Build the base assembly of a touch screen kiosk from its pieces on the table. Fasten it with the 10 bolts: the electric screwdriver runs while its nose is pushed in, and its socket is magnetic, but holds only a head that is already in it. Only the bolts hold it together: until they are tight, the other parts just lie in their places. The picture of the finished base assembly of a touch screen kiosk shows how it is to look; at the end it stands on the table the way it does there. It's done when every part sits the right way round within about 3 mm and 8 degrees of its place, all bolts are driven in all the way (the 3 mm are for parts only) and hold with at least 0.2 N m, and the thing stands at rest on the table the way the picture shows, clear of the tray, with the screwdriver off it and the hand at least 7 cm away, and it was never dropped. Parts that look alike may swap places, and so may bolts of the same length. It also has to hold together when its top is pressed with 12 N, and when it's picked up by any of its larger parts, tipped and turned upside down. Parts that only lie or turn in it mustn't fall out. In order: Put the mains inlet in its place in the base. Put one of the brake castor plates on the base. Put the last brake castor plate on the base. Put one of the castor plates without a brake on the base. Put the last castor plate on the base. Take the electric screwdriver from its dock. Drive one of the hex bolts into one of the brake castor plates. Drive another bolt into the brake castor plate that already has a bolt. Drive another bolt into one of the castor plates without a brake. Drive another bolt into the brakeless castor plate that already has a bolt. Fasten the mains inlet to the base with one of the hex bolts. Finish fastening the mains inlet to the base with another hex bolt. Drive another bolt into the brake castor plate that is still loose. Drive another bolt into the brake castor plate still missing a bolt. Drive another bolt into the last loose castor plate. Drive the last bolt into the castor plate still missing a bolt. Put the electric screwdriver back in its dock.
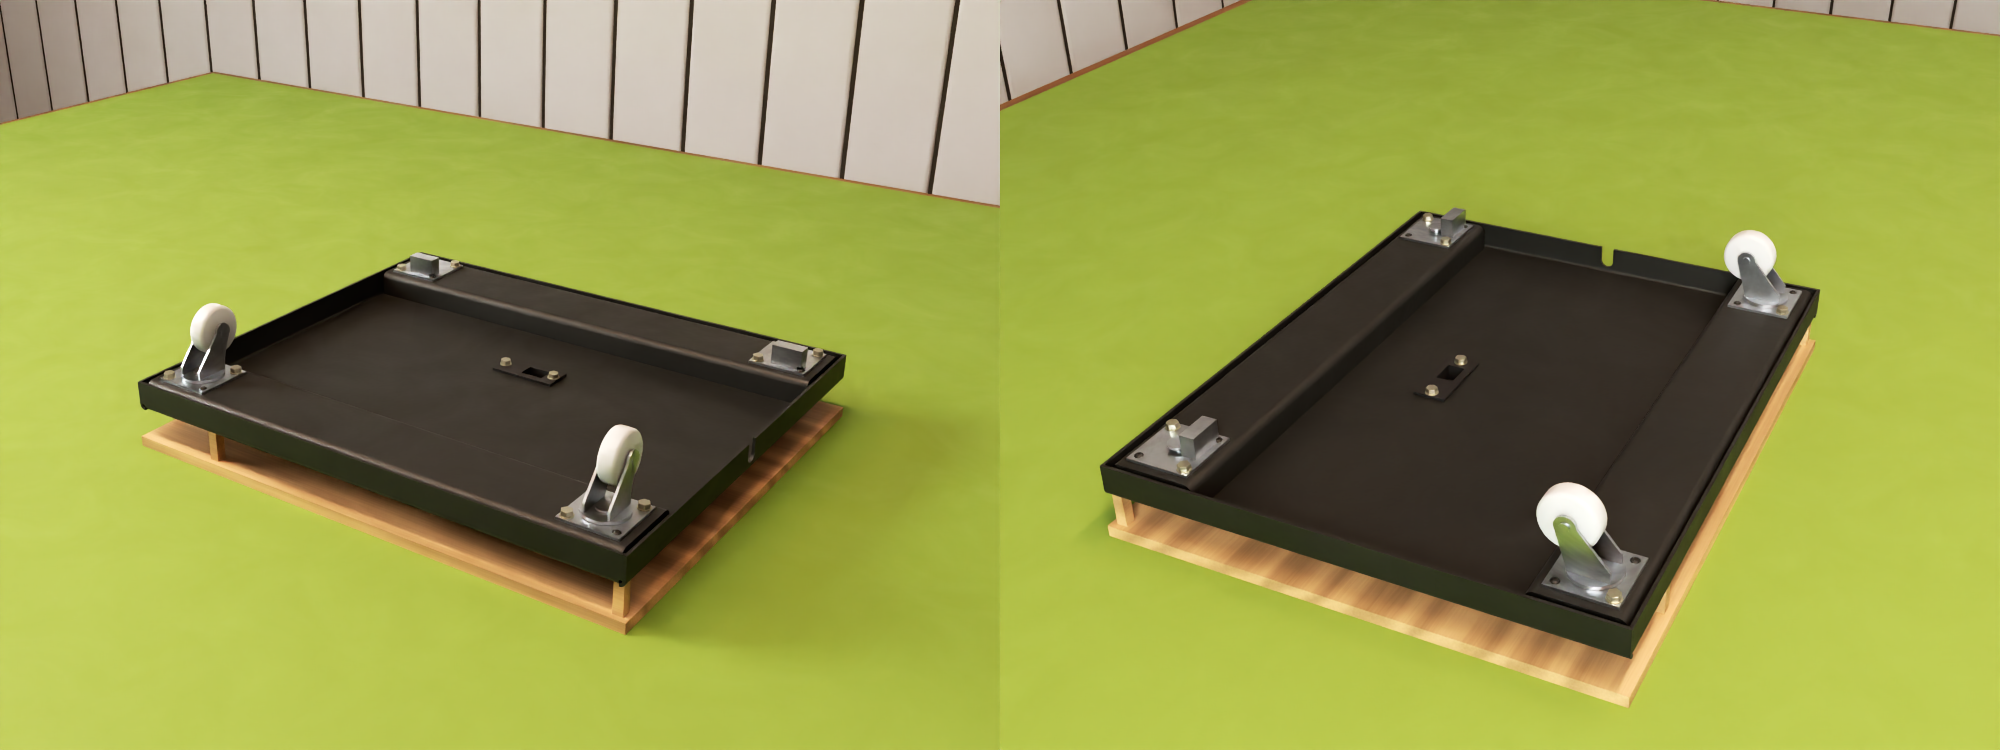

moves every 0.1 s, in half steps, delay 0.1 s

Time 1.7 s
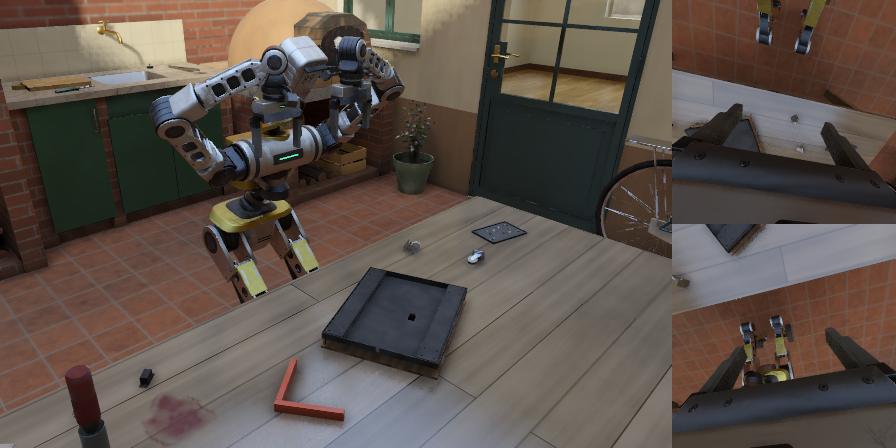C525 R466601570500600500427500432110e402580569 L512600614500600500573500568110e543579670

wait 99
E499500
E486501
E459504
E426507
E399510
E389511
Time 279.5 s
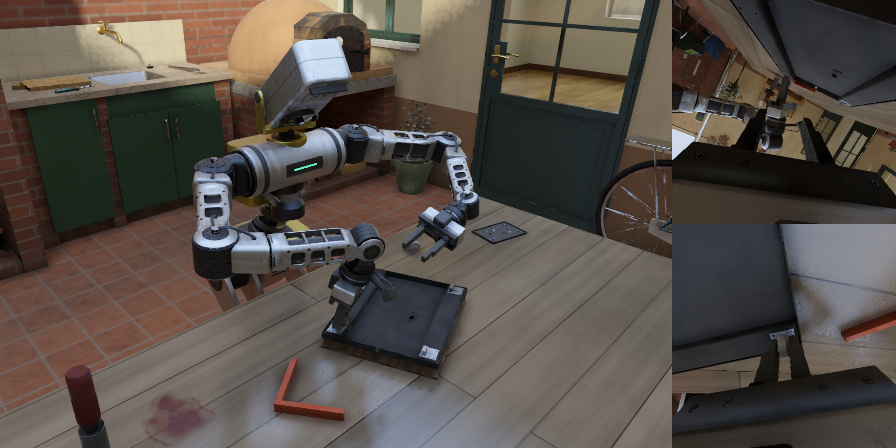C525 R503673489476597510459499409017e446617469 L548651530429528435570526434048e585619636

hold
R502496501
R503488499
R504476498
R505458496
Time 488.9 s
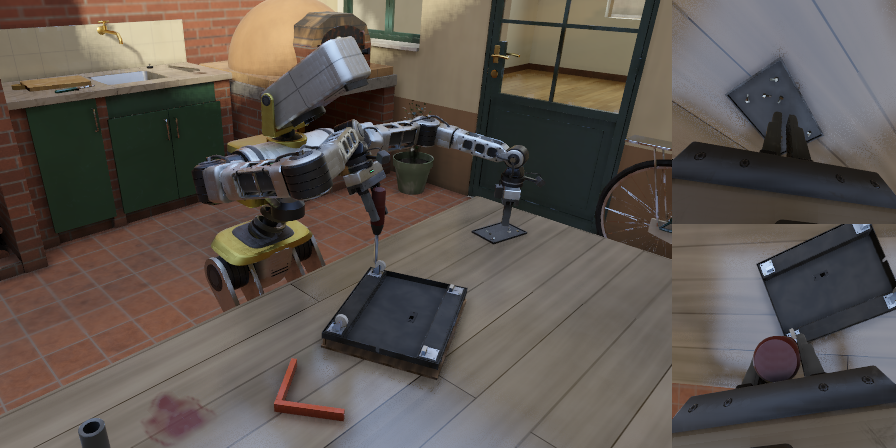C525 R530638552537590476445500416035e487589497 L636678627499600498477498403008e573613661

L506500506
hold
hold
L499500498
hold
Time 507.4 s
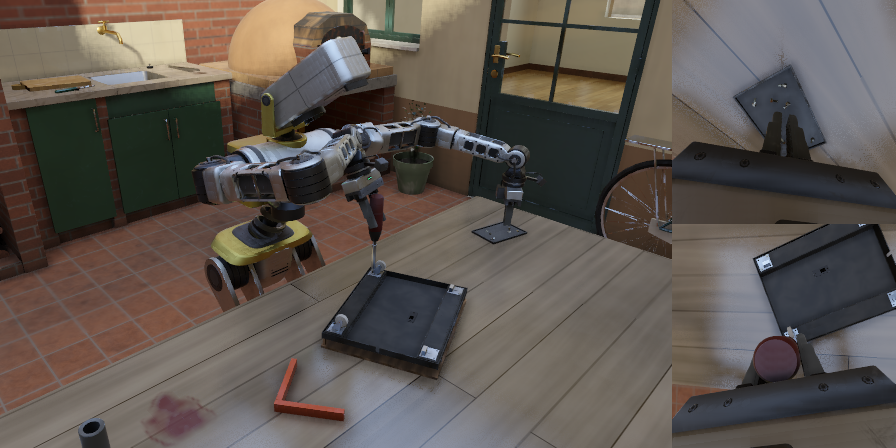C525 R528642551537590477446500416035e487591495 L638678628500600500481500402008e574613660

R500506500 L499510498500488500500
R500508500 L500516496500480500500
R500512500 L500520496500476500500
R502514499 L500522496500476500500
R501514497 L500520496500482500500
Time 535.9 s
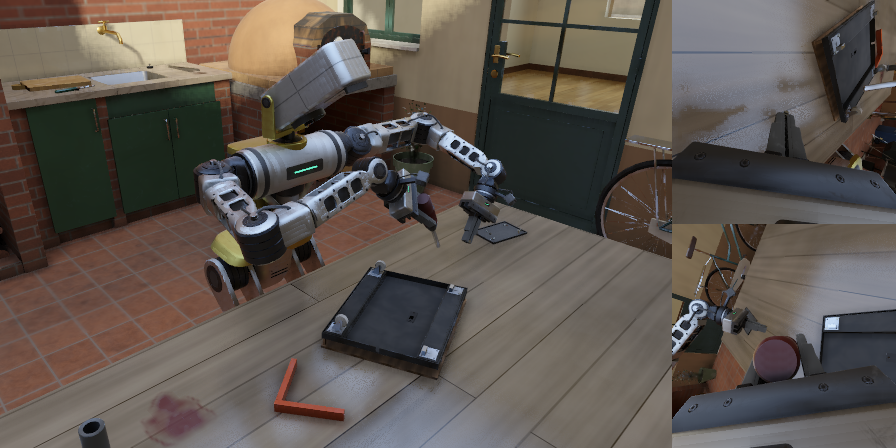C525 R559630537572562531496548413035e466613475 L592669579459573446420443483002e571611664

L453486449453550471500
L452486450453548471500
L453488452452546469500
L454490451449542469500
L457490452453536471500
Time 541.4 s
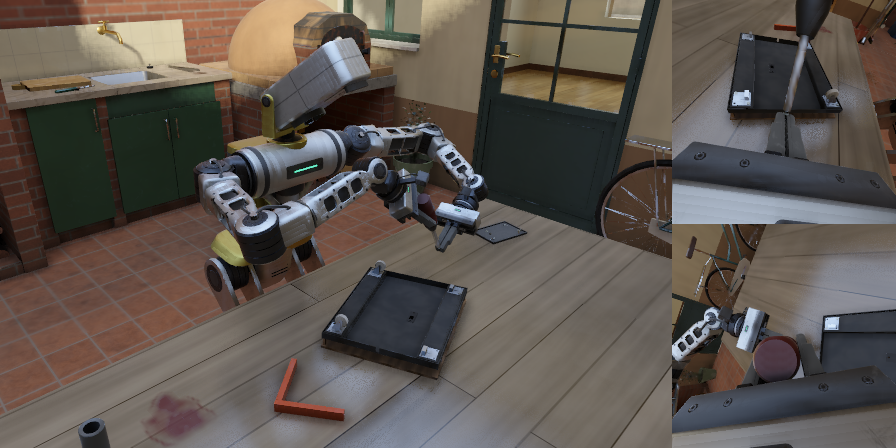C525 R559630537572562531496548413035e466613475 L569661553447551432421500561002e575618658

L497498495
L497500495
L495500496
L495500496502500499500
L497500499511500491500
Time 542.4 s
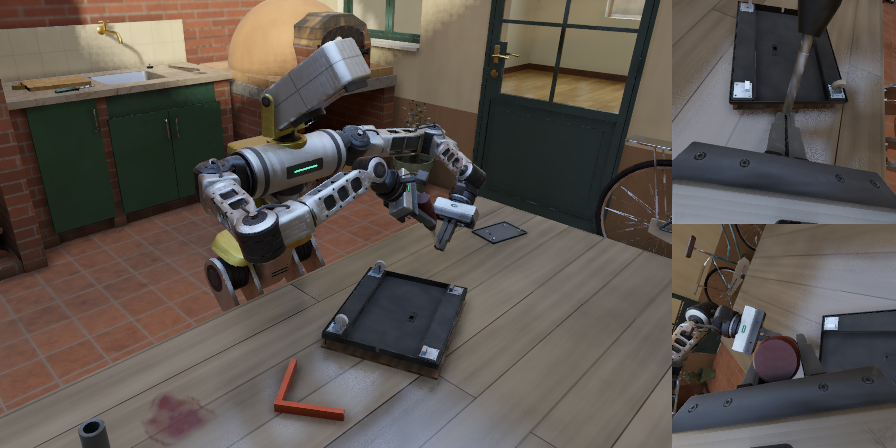C525 R559630537571563531496548412035e466612475 L569661553457571444421500561002e577618655

hold
hold
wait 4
R503502501510518508500 L497496499
R502504499520542523500 L499494498
R501504497526564533500
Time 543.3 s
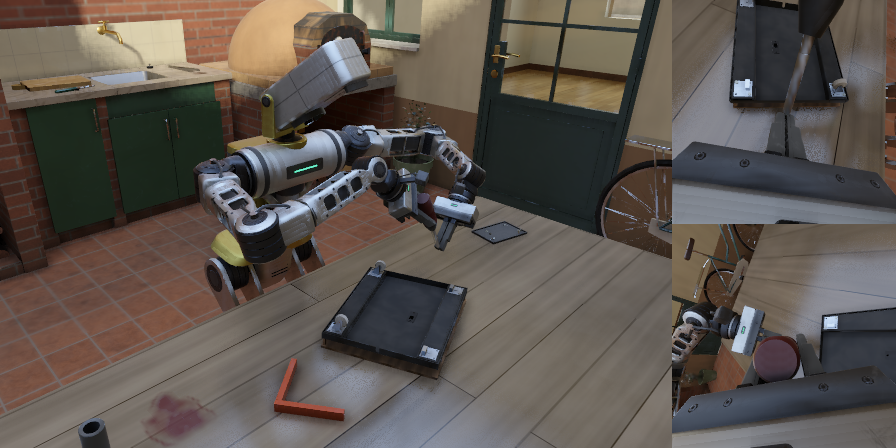C525 R559630537571564529490550414035e466612475 L569661553458572445421500561002e577619654

R500506496532578539500
R500508496535584544500
R497508495535584544500
R495504496529574538500
R496504498525562532500
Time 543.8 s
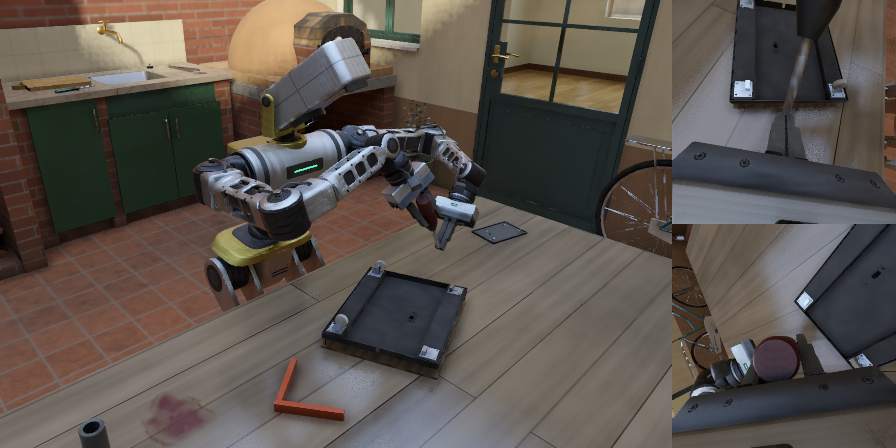C525 R558631535555584506424552460035e478604484 L569660553457572445421500561001e577619654

R498502501515540519500
R500502500504516507500
L498498501
hold
hold
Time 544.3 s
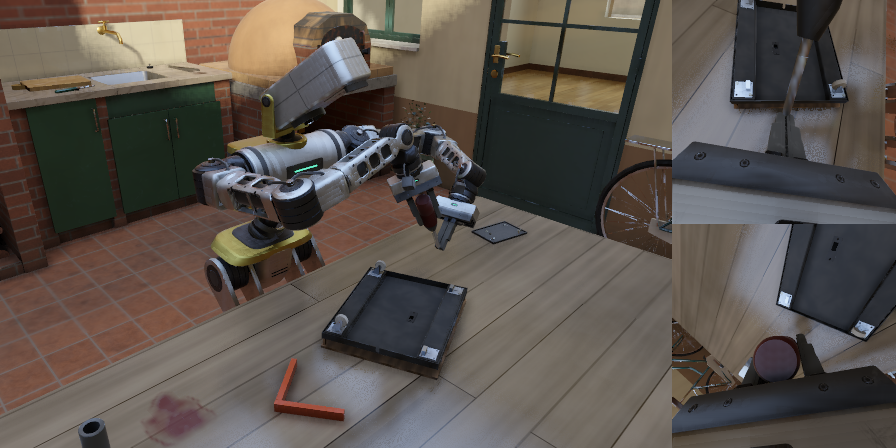C525 R557632535542591502410542492035e483601488 L569660553458572444421500561001e577619654

hold
R500500500
hold
hold
hold
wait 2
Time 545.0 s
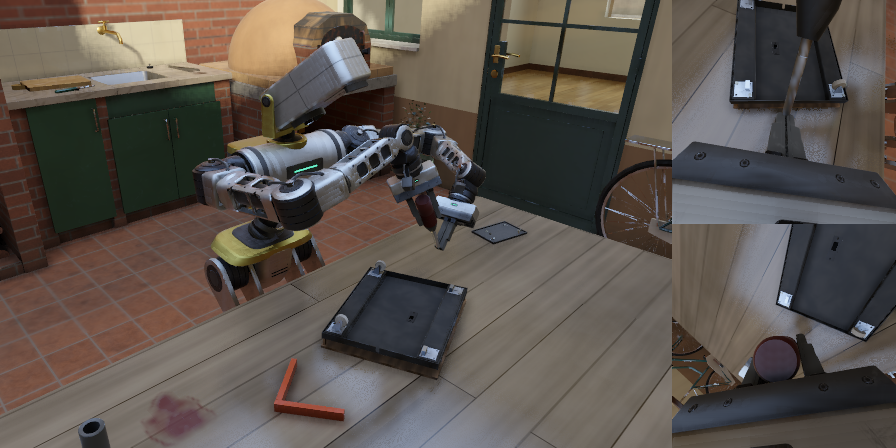C525 R557632535542591502410542491035e483601488 L569660553457571444421500561001e577618654

hold
hold
hold
hold
hold
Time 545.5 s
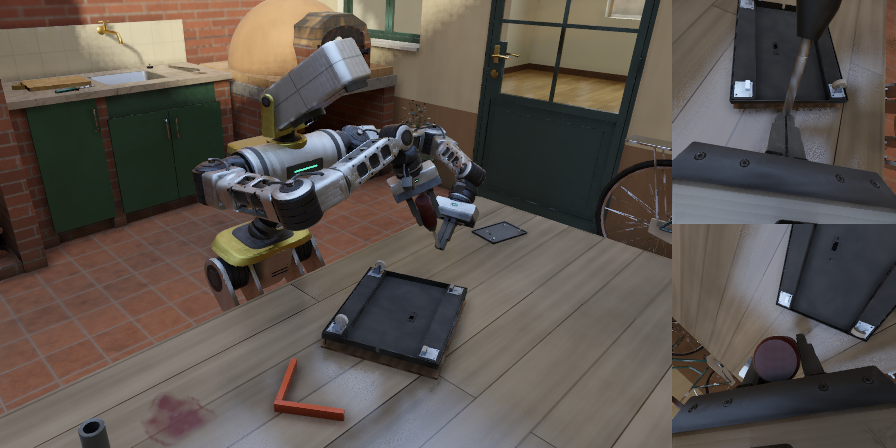C525 R557632535542591502410542491035e483601488 L569660553457571444421500561001e577618654

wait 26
L499500498500502500514
L499500498500502500512
hold
hold
L502500503
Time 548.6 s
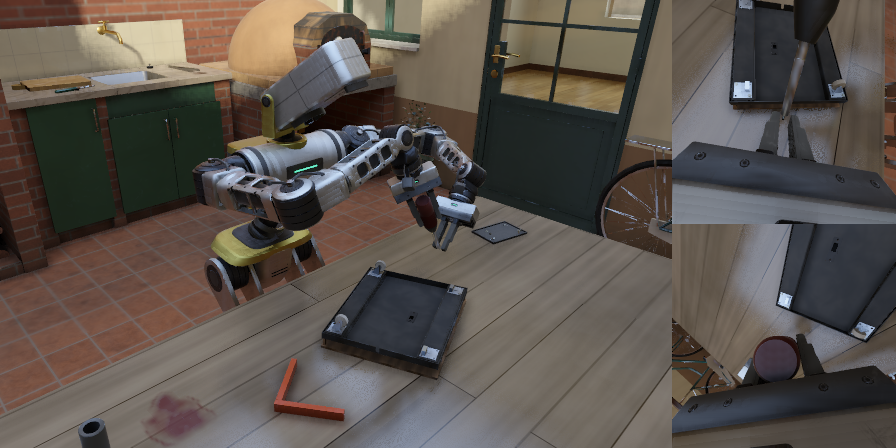C525 R557632535542591501410542491035e483601488 L568660553457571445421500562014e577619654

L506500510
R497494499 L519502519502500499497
R493488497498498501500 L548506526506500494507
R481486496491488501500 L574512533510502489500
R459492503477466501500 L590518537514506484500
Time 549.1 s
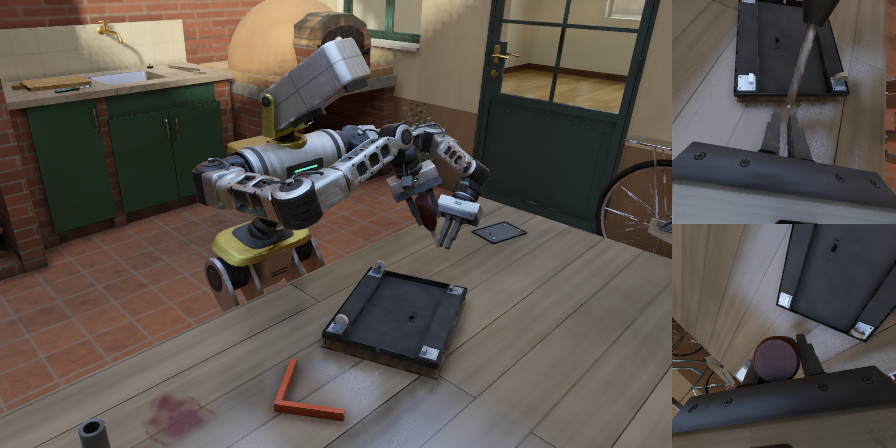C525 R557631535542591501410542491035e483601488 L574661556458573446421500562011e577618655

R440498510465446501500 L594522542517506482500
R433498514460438504500 L593522549518506479500
R431498515457436506500 L592522558518506479503
R433498517458436508500 L583520563519506481500
R439504516460440509500 L574520571520506480495
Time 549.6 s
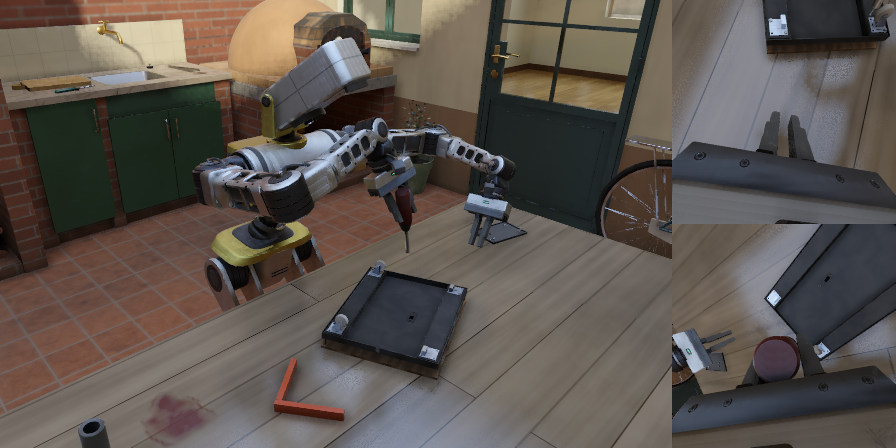C525 R542630537541591492426528439035e478595485 L598666569469586459425504566014e578619653

R451520512469452508500 L565522579520508480500
R466534510478468507500 L558522586520508483500
R483536504491484504500 L552522592520506483500
R496526500 L547518596520506483500
R499512498500500500500 L539516598518506484500
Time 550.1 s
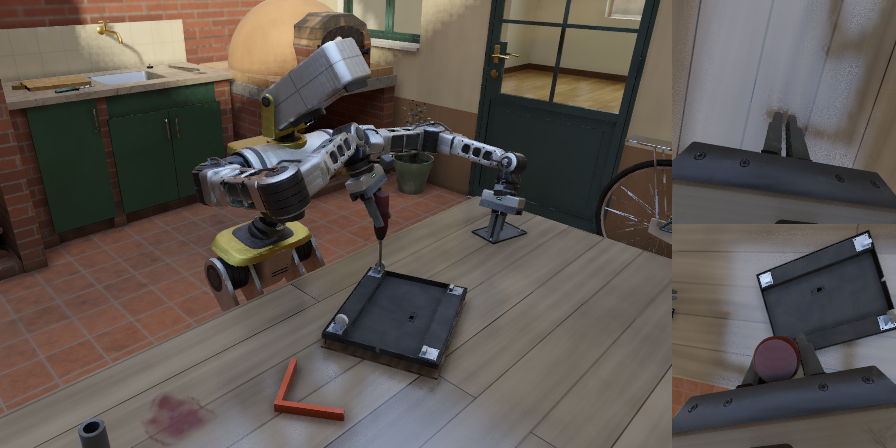C525 R531636540541590485453506412035e476594485 L616672591482596477430504571007e576617656

L533516600516506485500
L527514597516506488500
L518514591516506488500
L510512582514504489500e474482531
L506508572511504491500
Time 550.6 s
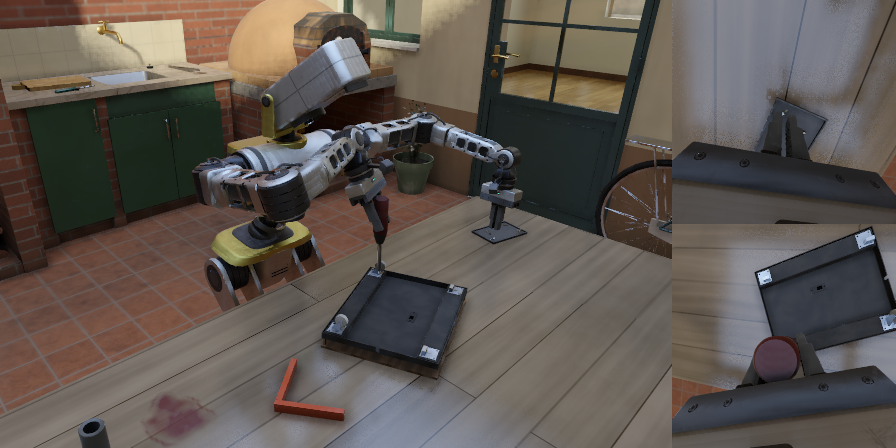C525 R531638540541590485454506412035e476595484 L624676617494600493435502576007e570610664

L507506555507502493500
L505504537505502497500
L500502519
L499500506502500499500
hold
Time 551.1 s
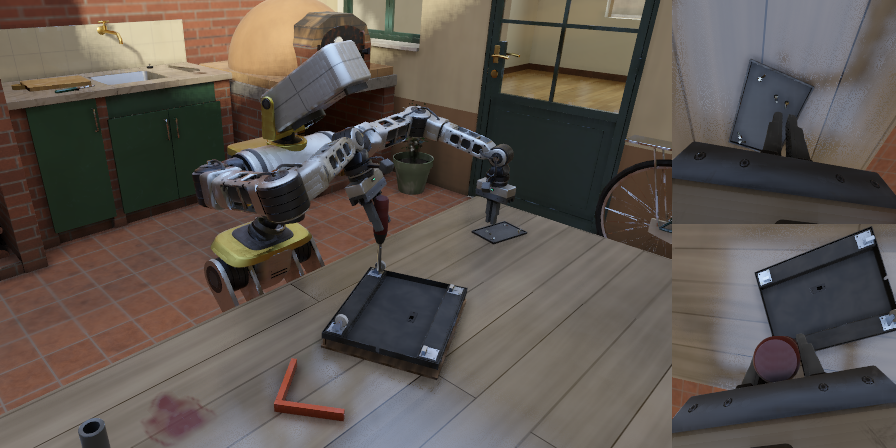C525 R531638540541590485453506412035e476595484 L625678630499600499437500577007e566607669

hold
hold
hold
hold
hold
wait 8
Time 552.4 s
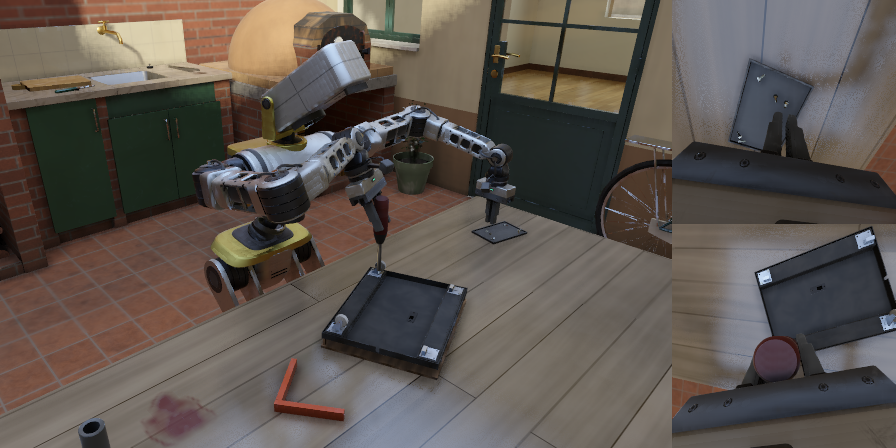C525 R531638540541590485453506412035e476595484 L625678630500600500437500577007e566607669

hold
hold
hold
hold
hold
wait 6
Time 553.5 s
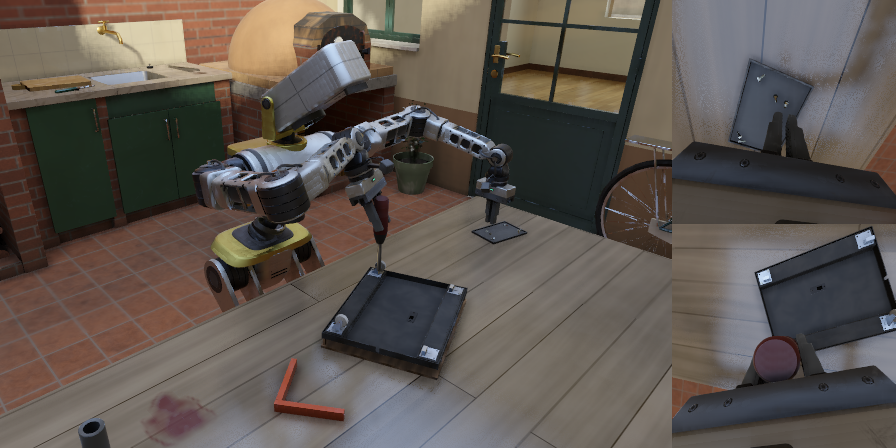C525 R531638540541590485453506412035e476595484 L625677630500600500437500577007e566607669

hold
hold
hold
hold
hold
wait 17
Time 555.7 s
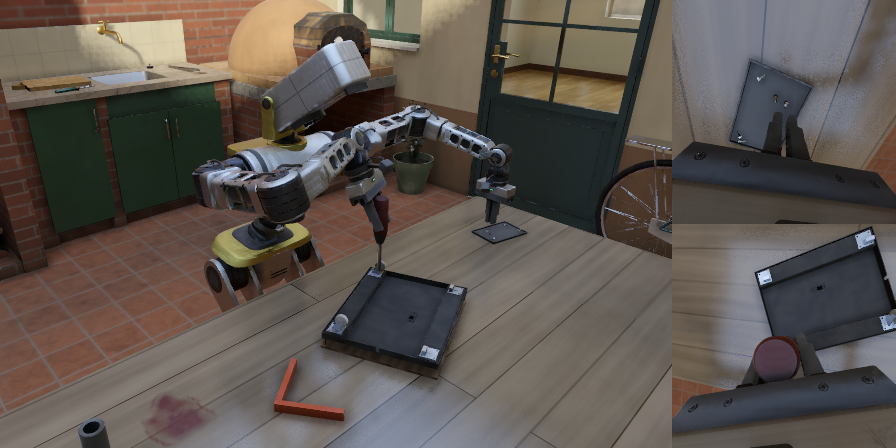C525 R531638540541590485453506412035e476595484 L625678630500600500437500577007e566607669

hold
hold
hold
hold
hold
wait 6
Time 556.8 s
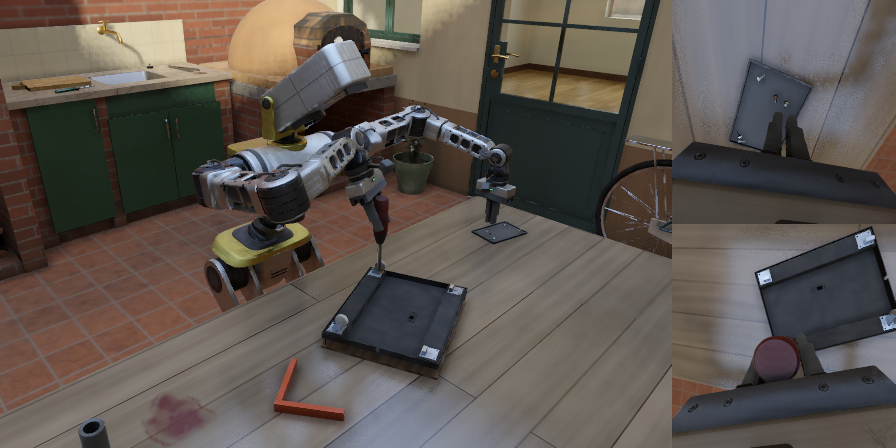C525 R531638540541590485453506412035e476595484 L625678630500600500437500577007e566607669

hold
hold
hold
hold
hold
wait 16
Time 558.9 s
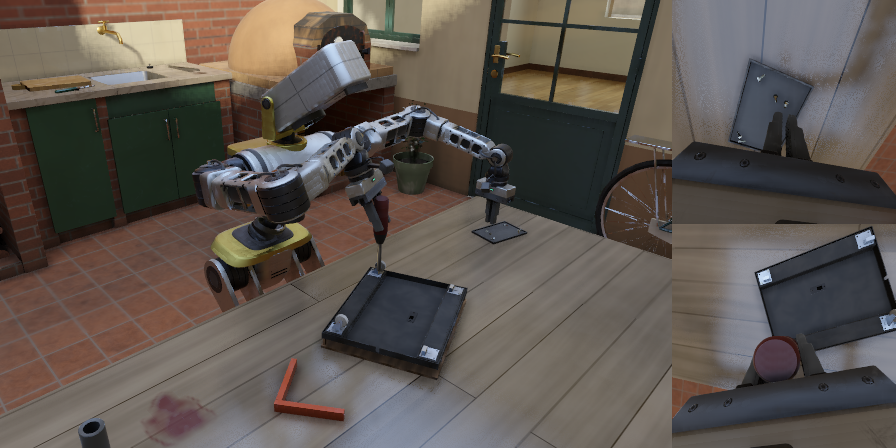C525 R531638540541590485453506412035e476595484 L625678630500600500437500577007e566607669

hold
hold
hold
hold
hold
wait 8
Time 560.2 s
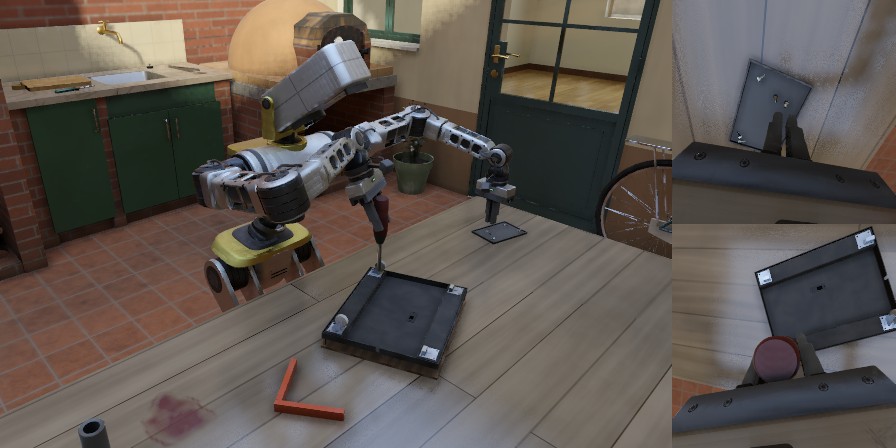C525 R531638540541590485453506412035e476595484 L625678630500600500437500577007e566607669

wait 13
R500502504
R502504506
R503506508
R502506506500502500500
R500506504
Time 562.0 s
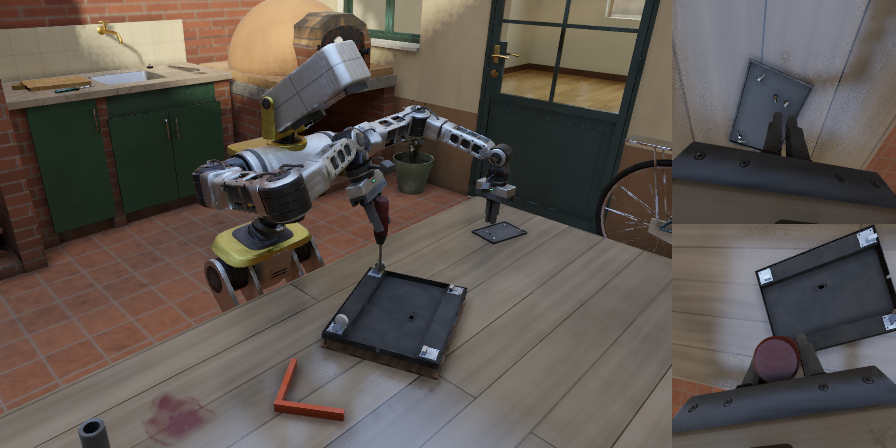C525 R531639541541590485453506412035e477596485 L625678630500600500437500577007e566607669

R501506502
R500506500
R498504501
R498504501
R500504500
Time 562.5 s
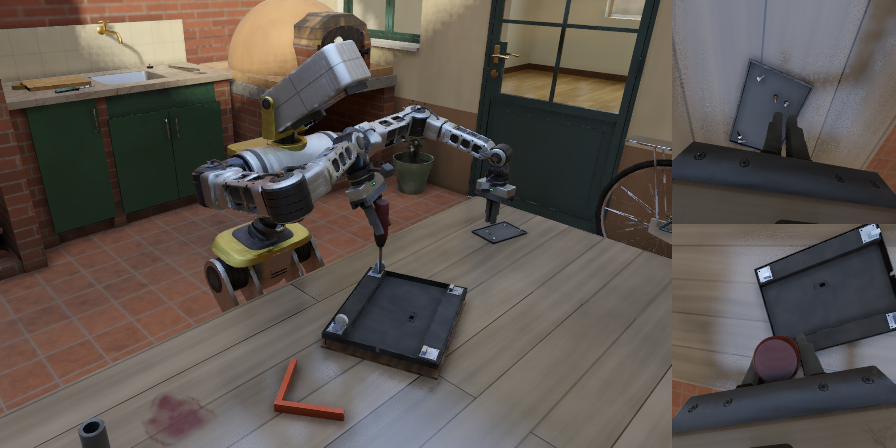C525 R531641542540590484453506412035e478597486 L625678630500600500437500577007e566607669

R500504500
R500500500500500500500
hold
hold
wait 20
R499500503498500501500 L500506500500502500500
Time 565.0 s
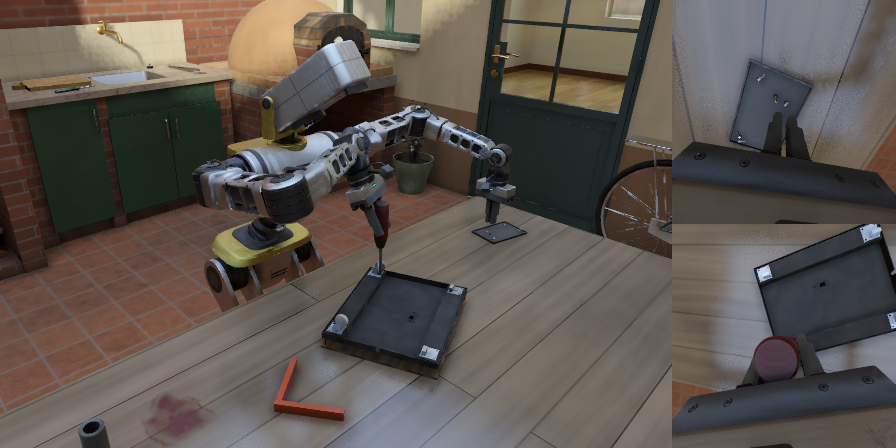C525 R531642542540590484453506412035e478597486 L625678630500600500437500577007e566607669

R500504504496500500500 L499514498500504500500
R502506503 L499524498500506500500
R501510502498500501500 L502530499500506500500
R503514501 L502528499500504500500
R501516502 L500518500
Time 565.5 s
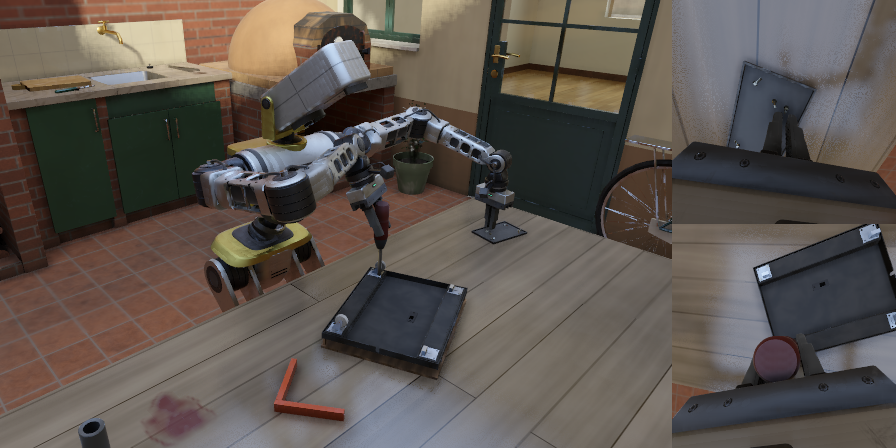C525 R531643542540590482453503412035e480597487 L625683630500600500440500580007e567608668

R500514500 L498510501500502500500
L500508500500500500503
R501514497 L502506499500500500503
L502502499500500500497
hold
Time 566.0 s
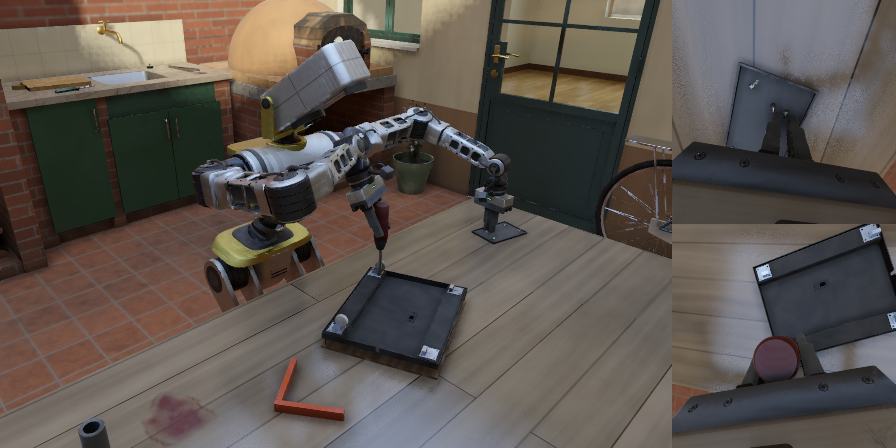C525 R531643542540590482453504412035e480597487 L625685630500600500440500580010e568609667

L502502499
hold
hold
hold
L499504498
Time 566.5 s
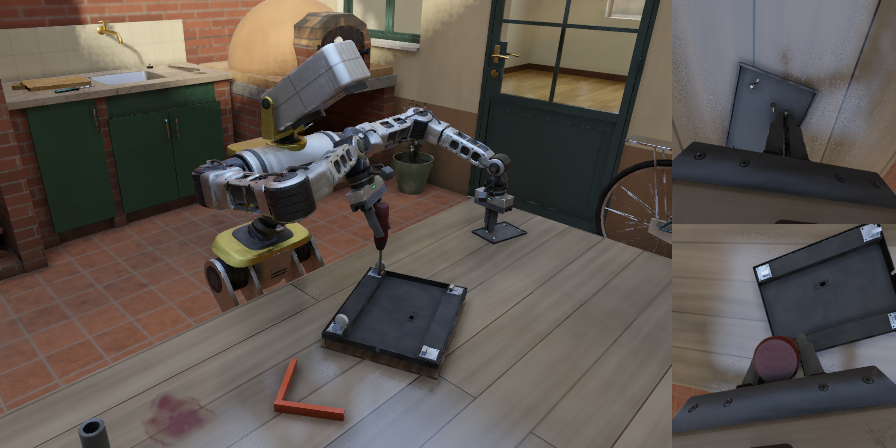C525 R531644542540590482453504412035e480597487 L625685630500600500440500580004e568609667

L496504498
R502512499 L495504496
L494504494
R502514499 L494506494
L494506494
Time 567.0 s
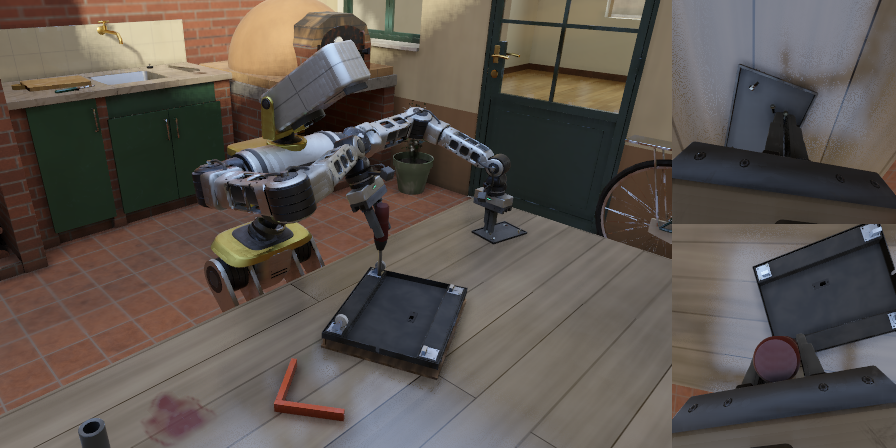C525 R531644542540590482453503412035e480597487 L625685629501600500440500580004e567608668

L494506494499500503495
hold
hold
hold
R501514497
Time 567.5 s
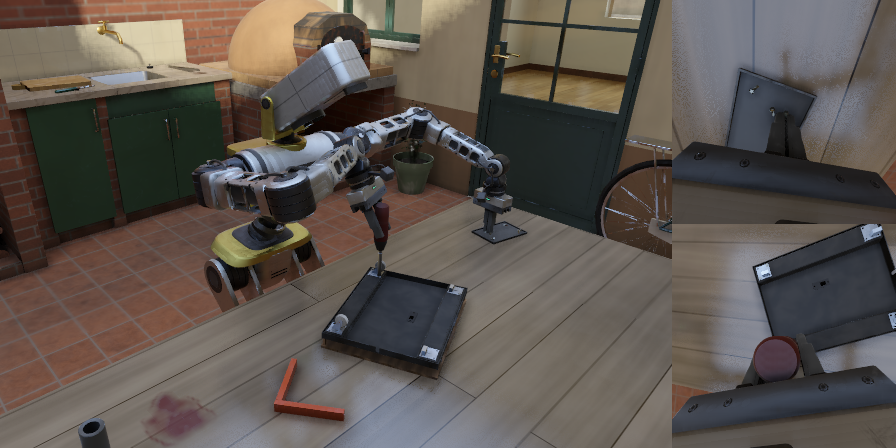C525 R531644542540590482453503412035e480597487 L624685629500600500440500580002e567608668

hold
hold
hold
hold
hold
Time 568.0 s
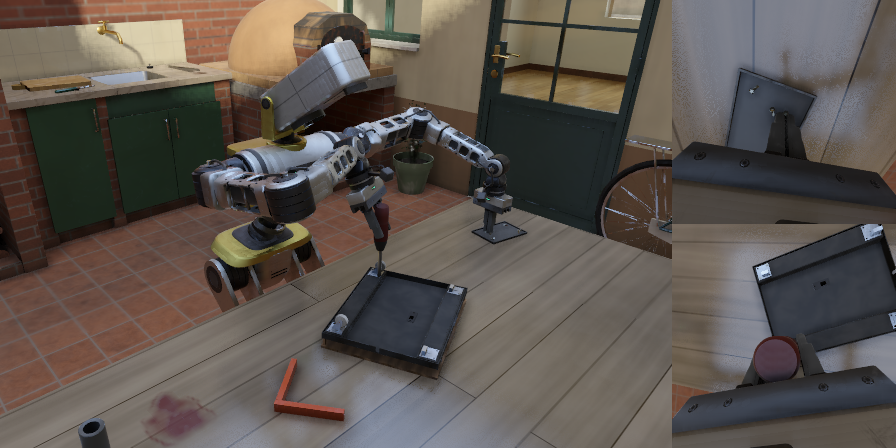C525 R531644542540590482453504412035e480598487 L624685629500600500440500580002e567608668

R502514499
hold
hold
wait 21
L499502498
R502508499 L497490499
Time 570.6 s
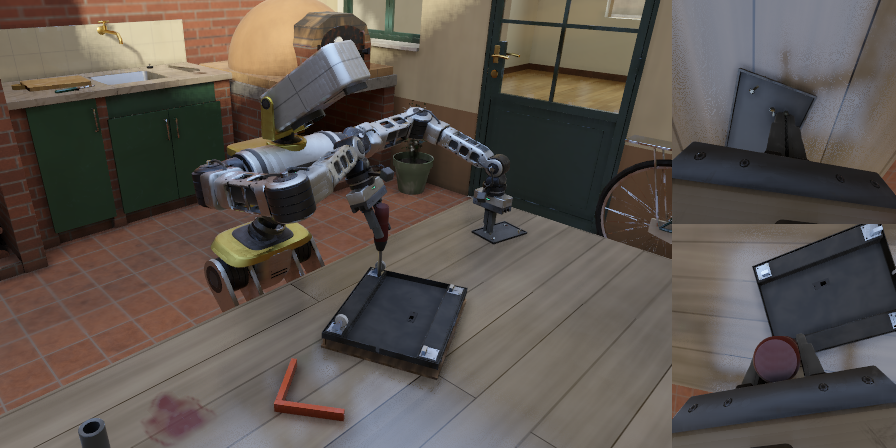C525 R531644542540590482453504412035e480597487 L624685629500600500440500580002e567608668

R502502499 L491476489497500502500
R501494497 L475466461489496509500
R499482498 L457470433480492517500
R497458495 L443478418474492522500
R505436492502498496500 L435480413472492523500
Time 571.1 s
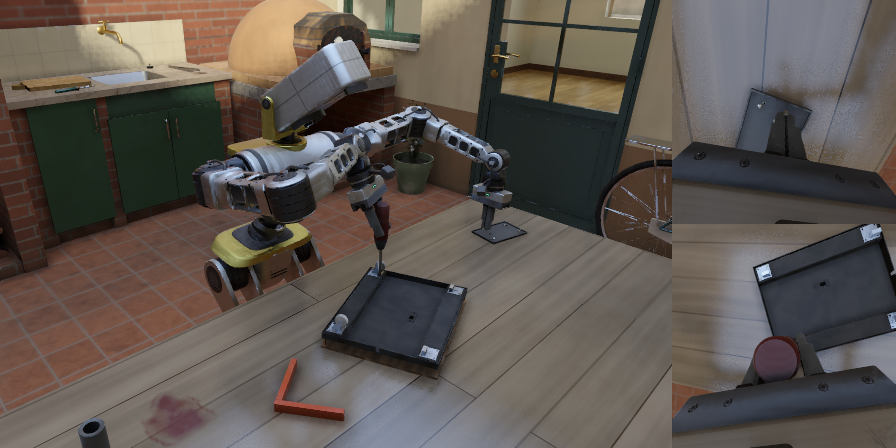C525 R531643542540590483453504412035e479597487 L619679621493599492438502578002e567608668

R534446490514488484500 L435480413471490526500
R563466488523478473500 L437484412471490526500
R584484487531470463500 L439484413472490527500
R590492488533468460500 L438484414472490527500
R581496486530472462500 L437482412472492527500
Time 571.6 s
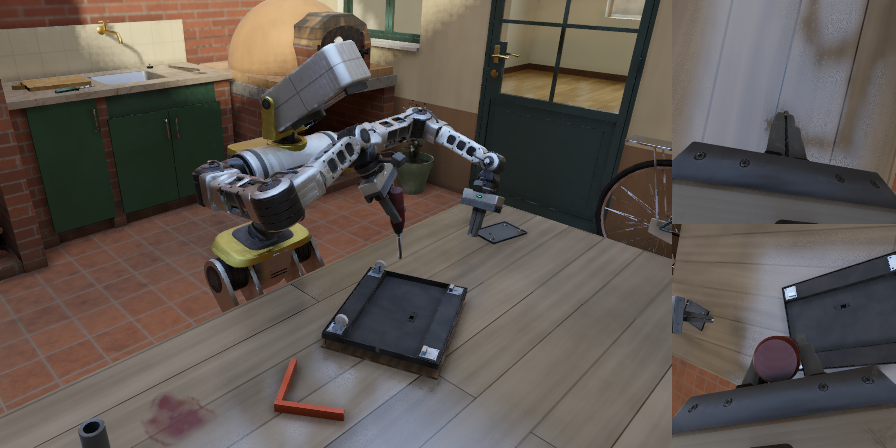C525 R540632540553585498465520409035e472601480 L603675600475592468431507572002e568609667

R567496486524476468500 L434480412472492527500
R547496491518484476500 L436478411473492529500
R528496496512490485500 L437478412473492529500
R513496499506494491500 L439478416475494528500
R504498500502498496500 L443478418477494527500
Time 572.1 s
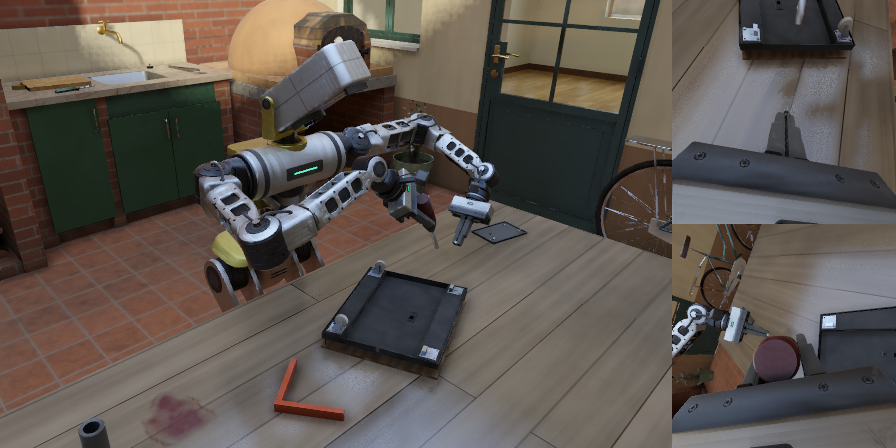C525 R559631537571564530495548412035e467617476 L584668573456569443423504564002e571613664

L450482425481494522500
L459488440486496516500
L471492462493498507500
L484496479497500502500
L493498493
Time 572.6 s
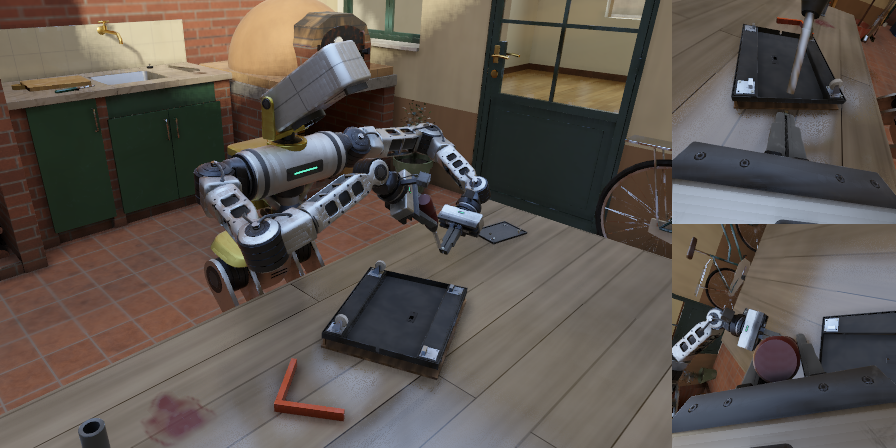C525 R559631537572562531496549413035e467617476 L572664556448551432421500561002e575619659

L499500498
hold
hold
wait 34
L498498497
L495494492499500498500
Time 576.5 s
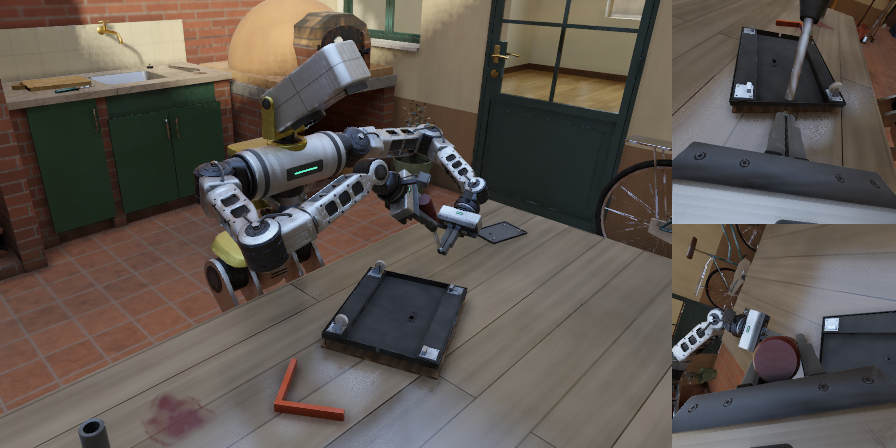C525 R559631537572562531496549413035e467617476 L571664555447551432421500561002e575619658

L494492490
L495490492
L496490493
L497490495
L498492497
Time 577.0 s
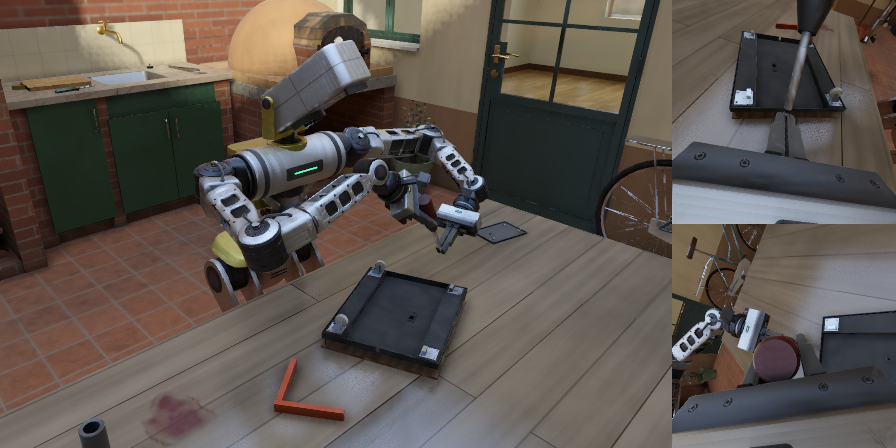C525 R559631537572562531496549413035e467617476 L570662553448551432421501561002e575619657

L498496497
L498500497
L495502496
L495502496
L495504496
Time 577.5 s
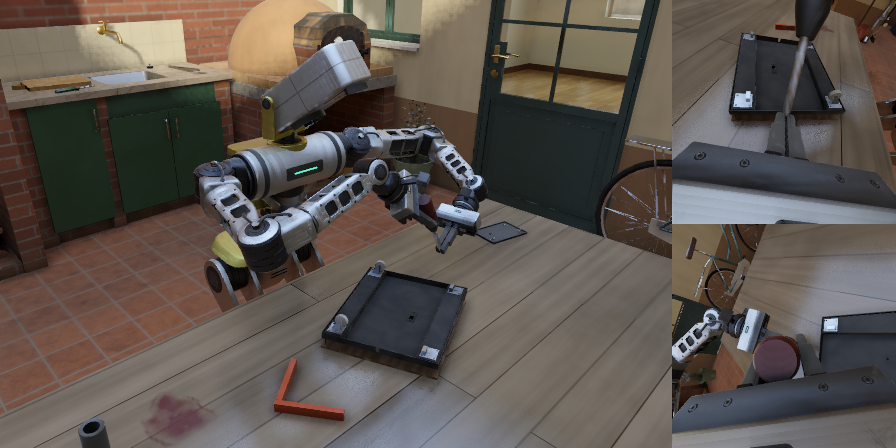C525 R559631536572563531496548412035e467617476 L569662552448551432421501561002e575620657

L498502497510500494500
L500500500521500484500
L501496502526500478500
L500494504528500480500
L501494502517500486500
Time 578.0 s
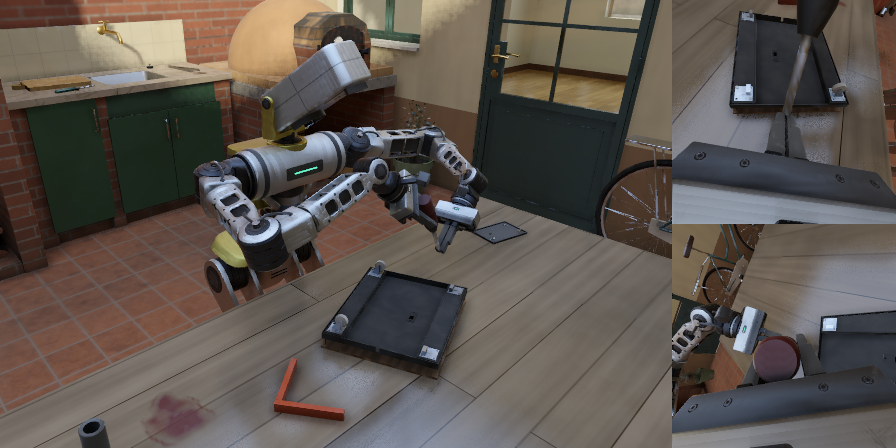C525 R559631536571563530496547412035e467617476 L569661552455567441421500561002e577620655

hold
hold
L499498498500500500500
hold
hold
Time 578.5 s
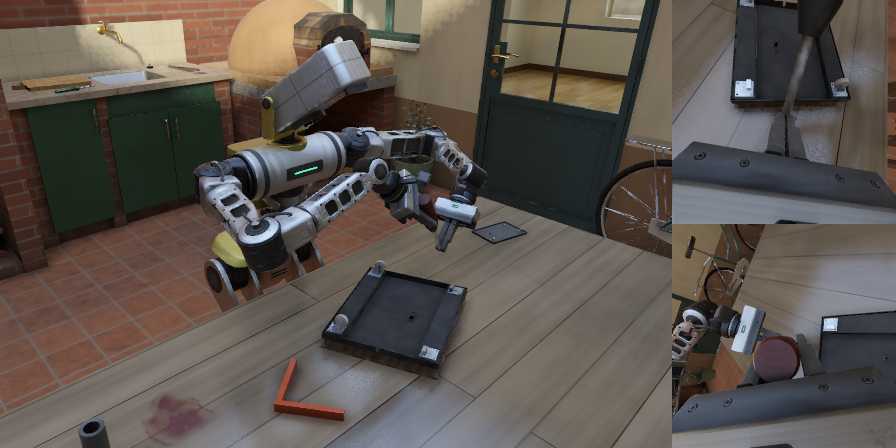C525 R559631536572563531496548412035e467617476 L569661553458572445421500561002e578620653

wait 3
R499500503506506501500 L497498499
R500500500513528513500 L497496499
R500502500523550525500
R501504497531570537500
R498504497534580542500
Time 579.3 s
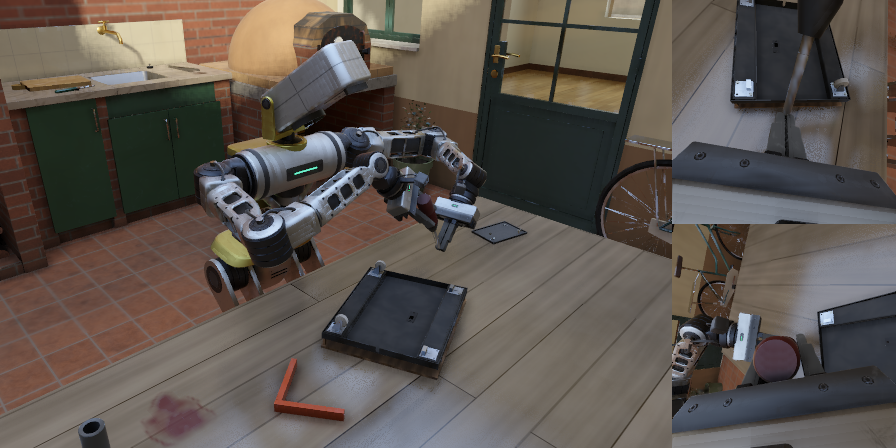C525 R559631536570568522474553419035e470614477 L569661553458572445421500561002e578620653

R496504498535584544500 L499496498
R494506499536582541500
R494504499530570535500
R496502500522552526500
R497500502511528514500
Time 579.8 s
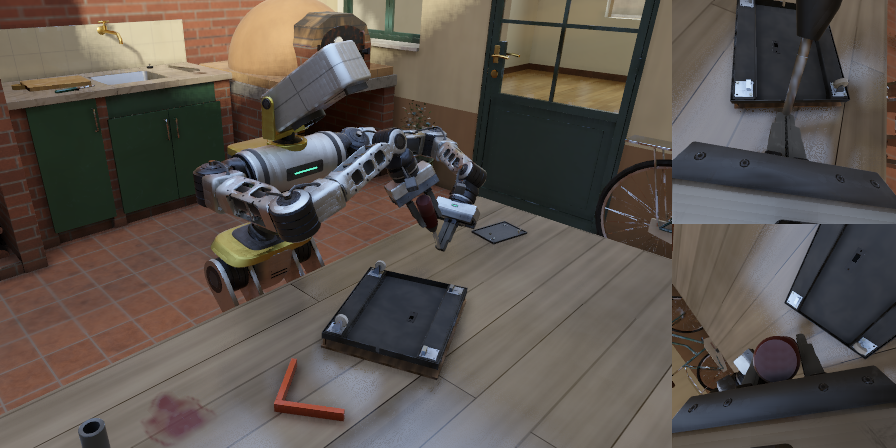C525 R558632535547588502414547478035e482606487 L569661553457572445421500561001e578620653

R498500501505510504500
L499500498
hold
L500500500
hold
